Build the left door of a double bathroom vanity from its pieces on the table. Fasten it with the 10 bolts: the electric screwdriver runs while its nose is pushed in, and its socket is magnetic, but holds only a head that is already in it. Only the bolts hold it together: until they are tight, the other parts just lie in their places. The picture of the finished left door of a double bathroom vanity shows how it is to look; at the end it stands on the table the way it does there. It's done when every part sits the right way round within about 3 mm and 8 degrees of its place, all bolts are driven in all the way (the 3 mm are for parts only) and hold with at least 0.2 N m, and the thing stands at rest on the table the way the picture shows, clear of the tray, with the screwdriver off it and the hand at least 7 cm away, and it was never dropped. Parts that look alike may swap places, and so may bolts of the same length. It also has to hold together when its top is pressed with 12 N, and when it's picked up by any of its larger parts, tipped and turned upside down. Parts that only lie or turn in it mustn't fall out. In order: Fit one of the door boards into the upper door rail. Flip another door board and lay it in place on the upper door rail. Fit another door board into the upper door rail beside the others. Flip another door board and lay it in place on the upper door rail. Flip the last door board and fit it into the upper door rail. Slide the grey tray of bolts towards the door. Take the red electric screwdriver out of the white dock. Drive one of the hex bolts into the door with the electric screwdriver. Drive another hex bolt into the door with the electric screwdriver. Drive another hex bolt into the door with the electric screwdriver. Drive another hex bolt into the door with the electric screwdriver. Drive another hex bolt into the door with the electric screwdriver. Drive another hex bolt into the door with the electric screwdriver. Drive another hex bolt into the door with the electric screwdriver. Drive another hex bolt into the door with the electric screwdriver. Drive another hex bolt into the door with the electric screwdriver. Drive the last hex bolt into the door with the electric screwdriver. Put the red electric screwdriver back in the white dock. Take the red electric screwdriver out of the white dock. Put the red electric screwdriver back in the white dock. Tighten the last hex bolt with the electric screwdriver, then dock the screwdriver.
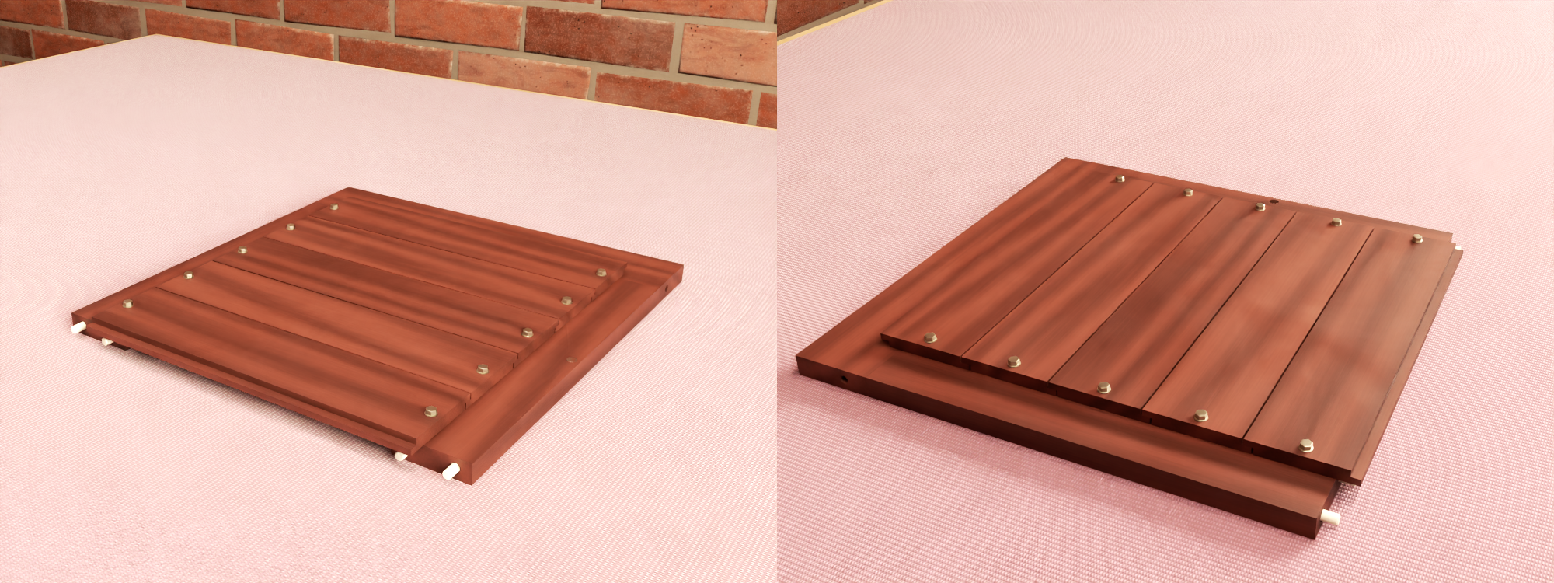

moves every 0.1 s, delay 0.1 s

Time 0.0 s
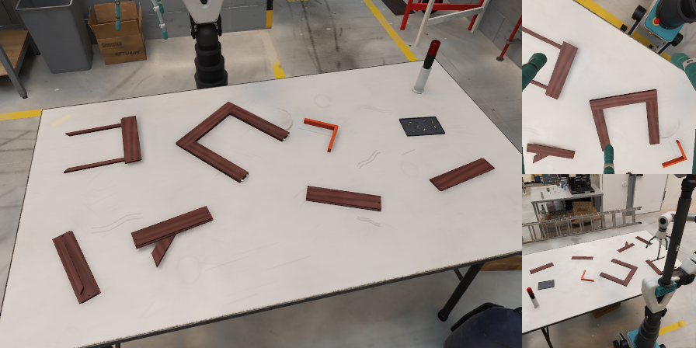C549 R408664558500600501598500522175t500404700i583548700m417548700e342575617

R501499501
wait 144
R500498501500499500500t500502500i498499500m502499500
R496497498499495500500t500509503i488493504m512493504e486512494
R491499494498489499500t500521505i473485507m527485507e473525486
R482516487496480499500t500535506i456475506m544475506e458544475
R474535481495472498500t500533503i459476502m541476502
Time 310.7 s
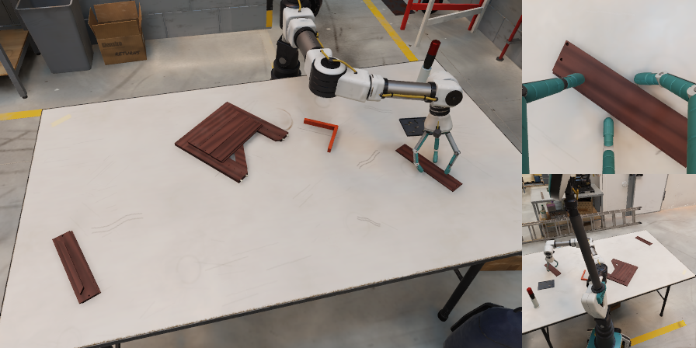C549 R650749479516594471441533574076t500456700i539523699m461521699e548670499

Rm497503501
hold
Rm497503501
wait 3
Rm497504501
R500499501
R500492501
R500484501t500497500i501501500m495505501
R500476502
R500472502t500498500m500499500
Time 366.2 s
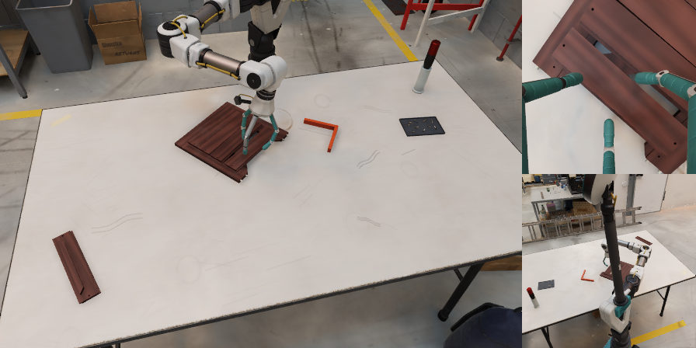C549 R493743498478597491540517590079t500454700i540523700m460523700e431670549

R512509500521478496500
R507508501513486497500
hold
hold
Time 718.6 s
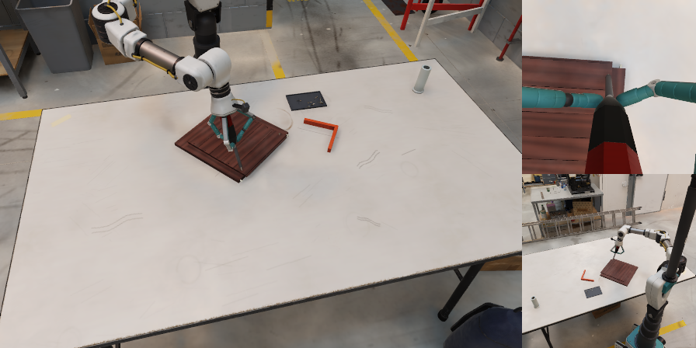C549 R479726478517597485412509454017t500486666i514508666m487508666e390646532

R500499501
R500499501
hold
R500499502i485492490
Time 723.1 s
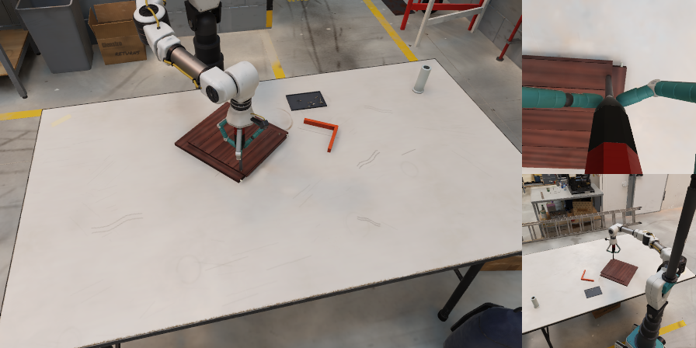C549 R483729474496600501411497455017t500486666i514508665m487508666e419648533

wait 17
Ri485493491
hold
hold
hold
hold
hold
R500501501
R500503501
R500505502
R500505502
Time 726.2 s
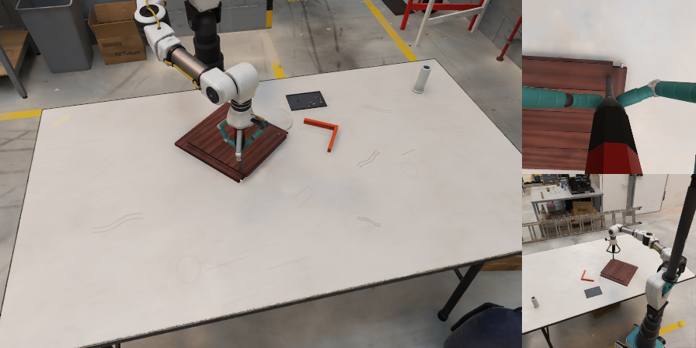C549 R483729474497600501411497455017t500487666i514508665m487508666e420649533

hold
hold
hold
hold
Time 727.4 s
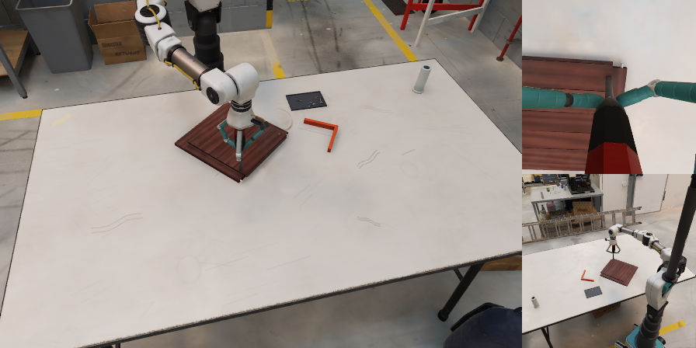C549 R483730474496600501411497455017t500487666i514508665m487508666e420649533

hold
R500504502
hold
hold
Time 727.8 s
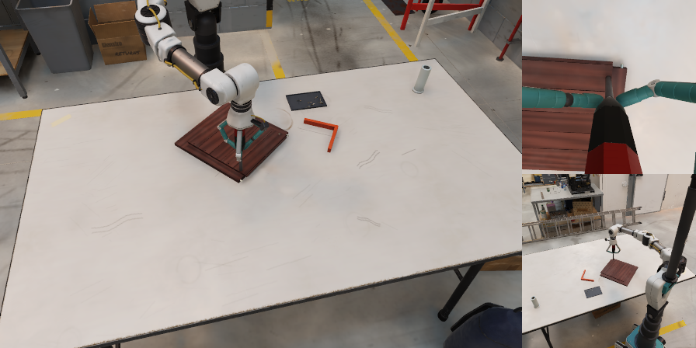C549 R483730474496600501411497455017t500487666i513508665m486508666e420649533

hold
hold
hold
hold
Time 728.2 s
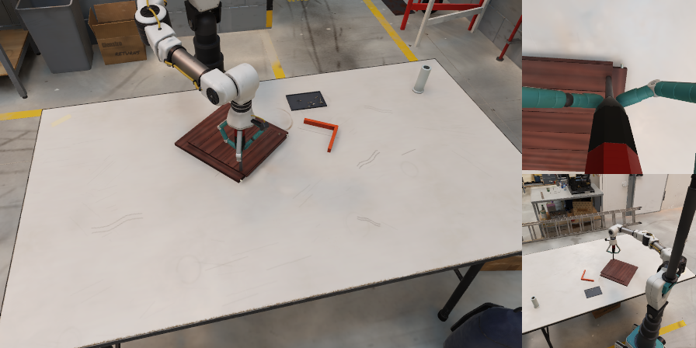C549 R483730474496600501411497455017t500487666i513508665m487508666e420649533

hold
hold
hold
hold
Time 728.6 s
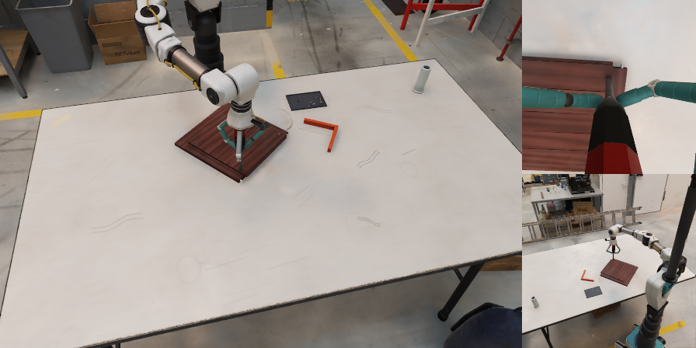C549 R483730474496600501411497455017t500487666i513508665m487508666e420649533

hold
hold
hold
R500504501
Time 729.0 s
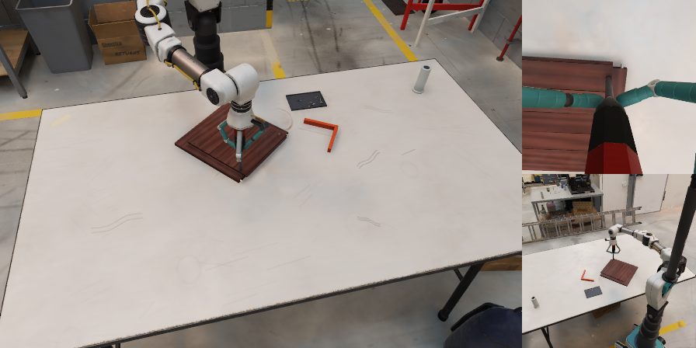C549 R483730474496600501411497455017t500487666i513508665m487508666e420649533

R500506501
R500507502
hold
Rm516492490
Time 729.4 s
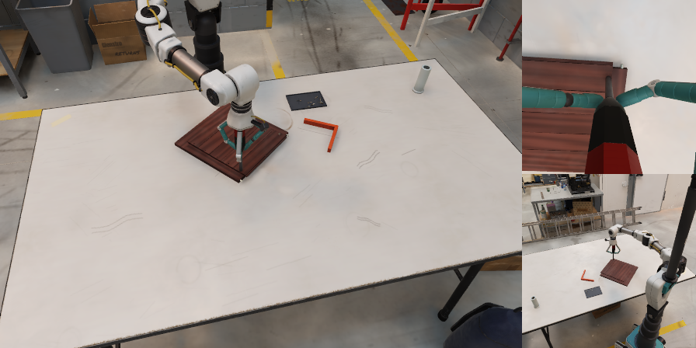C549 R483731474496600501411497455017t500487666i513508665m486508666e420650533

R499506501
hold
hold
hold
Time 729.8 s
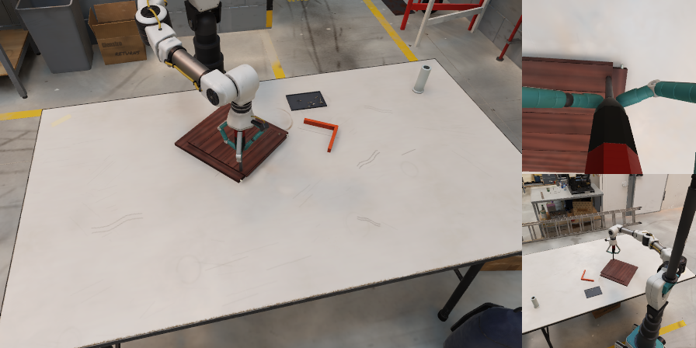C549 R483731474497600501411497455017t500487666i513508665m487508666e420650533

hold
hold
Rt500510494i482498492m510485491
R498506502i483505493m506480491
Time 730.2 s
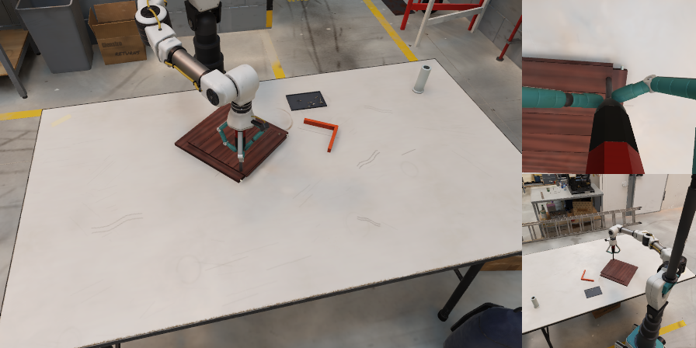C549 R484731474497600500411498454017t500487666i514497664m496517664e420650533

Rt500510494i484510494m503477491
Rm503476490
Ri484511494m503475490
Ri484512494m503474490
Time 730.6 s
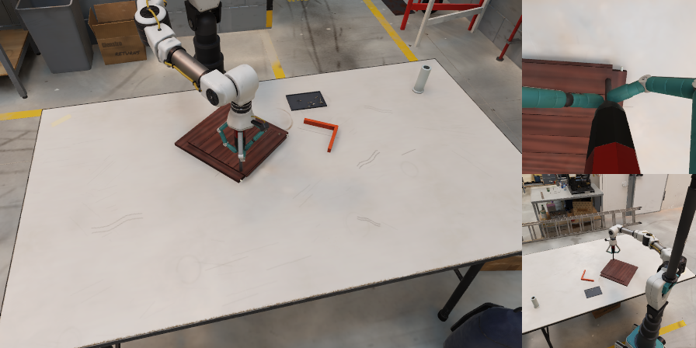C549 R484731474498600500411498454017t500487666i513497665m494517665e420650533

Rm503474490
Ri484512494m503474490
hold
hold
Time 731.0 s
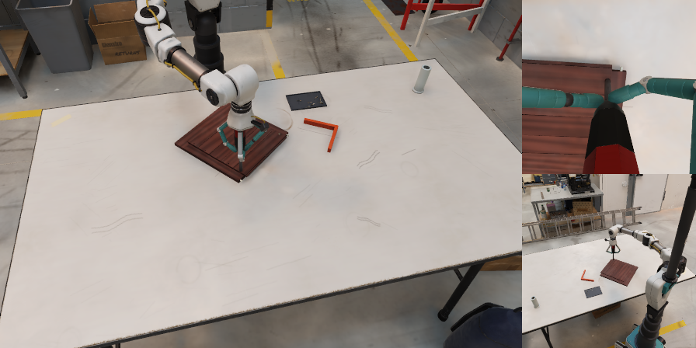C549 R484731473498600499411498455016t500487666i512500665m490515666e419650533

hold
hold
hold
Rt500511493
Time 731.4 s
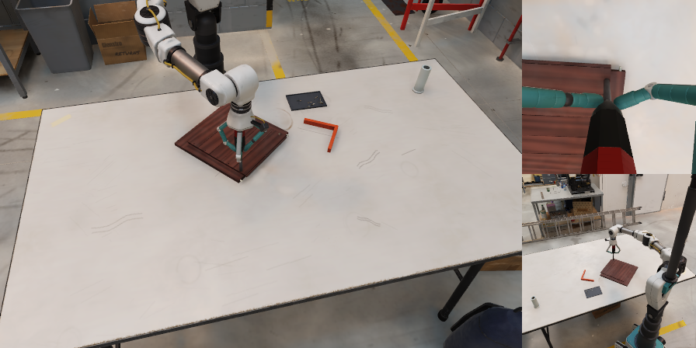C549 R483731473497600499411497455017t500486666i509508665m487513666e419650533

Ri491497494
Ri492495495
Ri493495495
hold
Ri493495495
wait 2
Ri494495496
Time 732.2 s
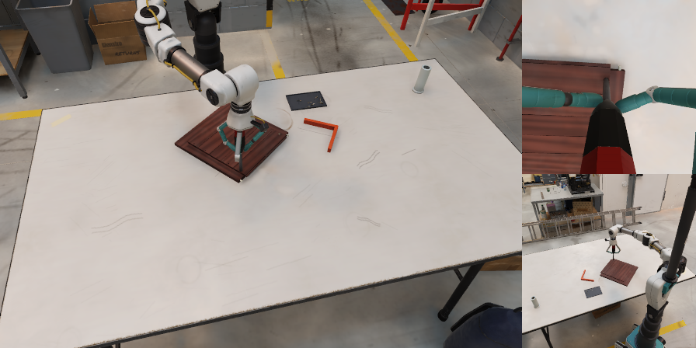C549 R483731473497600499411497455017t500485666i507511665m487512666e420650533

hold
Ri494494496
hold
Ri494494496
Ri495494496m509479490
hold
Rt500512492
Ri495494496
hold
Rt500513492
Ri496493496
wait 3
Rm509480490
Ri497493497
hold
hold
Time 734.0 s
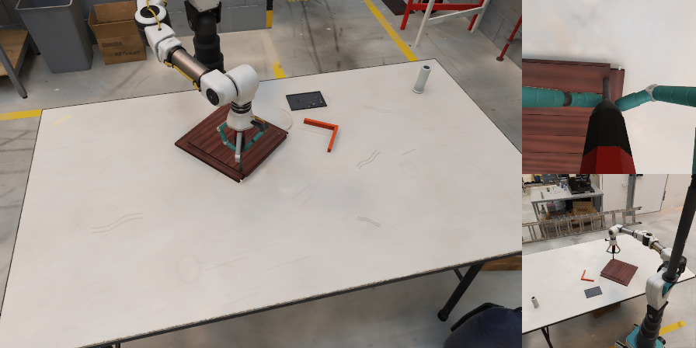C549 R483731473497600499411497455017t500485666i508509665m488512666e420650533

hold
Ri497492497
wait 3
Ri497492497
hold
hold
Ri497493497
hold
hold
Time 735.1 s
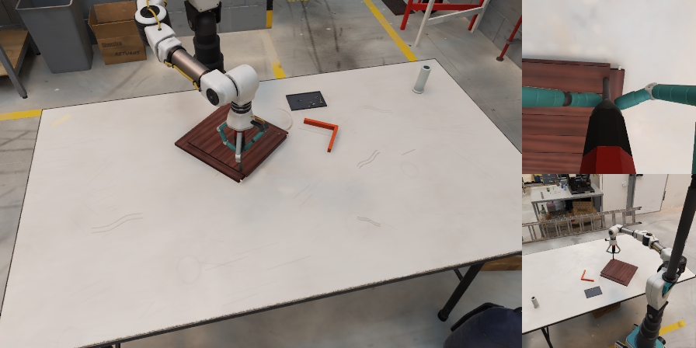C549 R483731473496600499411496455017t500485666i509508666m488512666e420650533

hold
Ri498492497
hold
Rm509481490
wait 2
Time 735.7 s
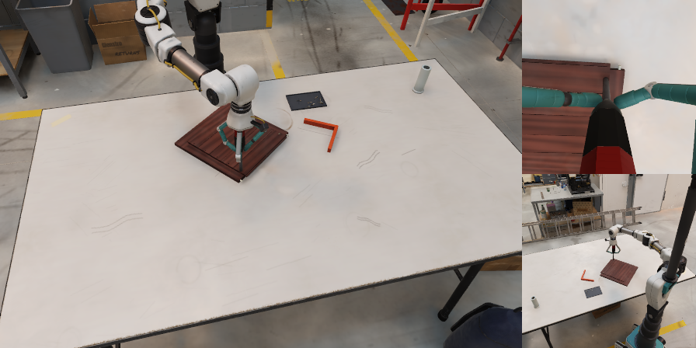C549 R483731473496600499411496455017t500485666i510507666m488512666e420650533

Ri496496497
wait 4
Ri495497497
hold
hold
hold
Rm509480491
Ri495498497
hold
hold
Rt500514491
hold
Rt500513492
Ri495498496
hold
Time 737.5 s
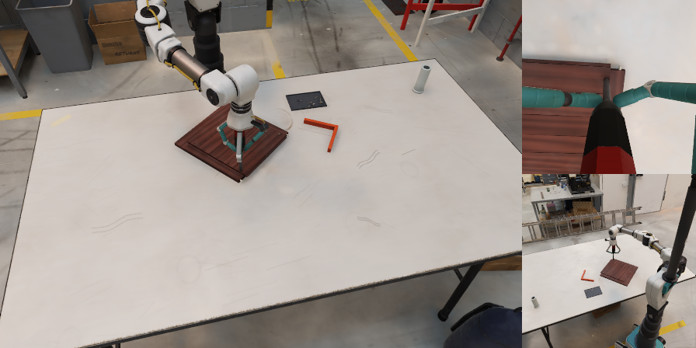C549 R483731473497600499411497455017t500485666i511506666m488512666e420650533

hold
hold
Rm509480490
hold
Ri494498497
hold
hold
hold
hold
Ri494499497
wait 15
Ri494499497
hold
hold
hold
hold
hold
Ri495500497
hold
hold
hold
hold
hold
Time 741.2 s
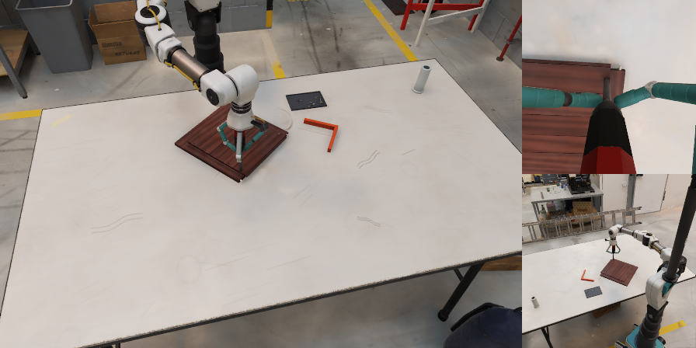C549 R483731473497600499411497455017t500485666i511507666m487512666e420650533

hold
hold
hold
Ri494500497
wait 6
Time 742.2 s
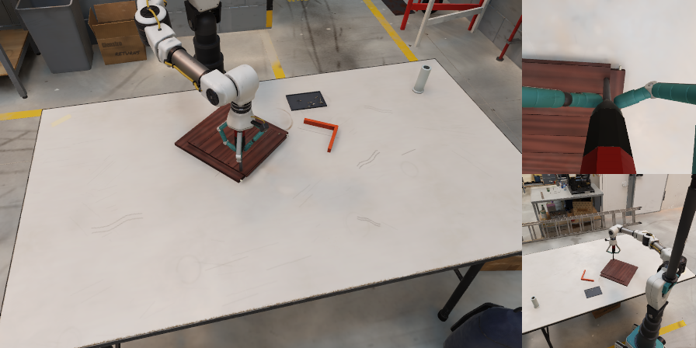C549 R483731473497600499411497455017t500485666i511507666m487512666e420650533

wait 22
Ri494500497
hold
hold
hold
hold
hold
hold
hold
hold
R499504505
R499500505
R499497507498500500500
R498496510494500499500
R496497516488500497500t500512493
R495498520484500496500
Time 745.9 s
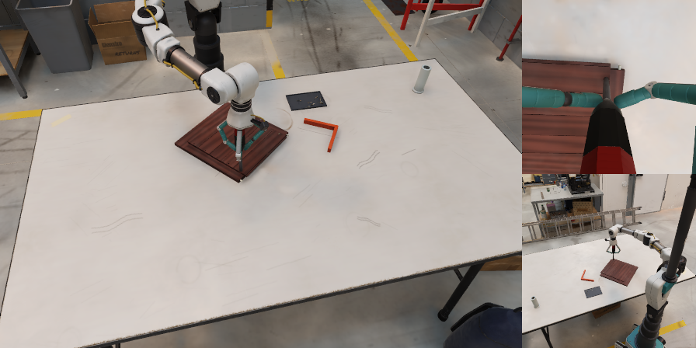C549 R483730474497600497411496455017t500485666i511507666m487512666e417649533

R495500522481500495500
R495502523480500494500i494500497
R495502523480500494500
R495502522481500494500
